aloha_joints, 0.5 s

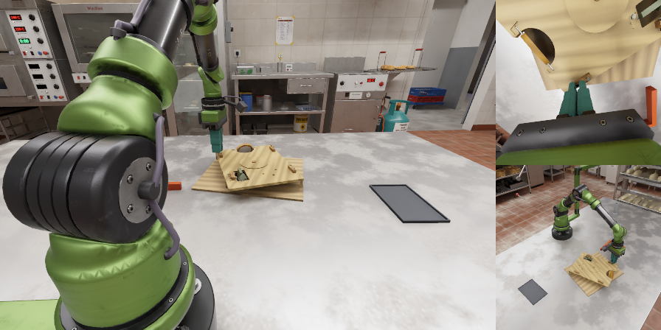R joints 15 43 15 81 -31 67 -93, 502 -46 58, 0 -1 -100, -98 21 0, 6. Camera -174 -122 314, 90 -2 -43, -3 -100 -1
[0.253, 0.759, 0.254, 1.415, -0.534, 1.163, -1.628, 0.07]

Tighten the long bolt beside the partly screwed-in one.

[0.152, 0.760, 0.090, 1.390, -0.399, 1.167, -0.958, 0.07]
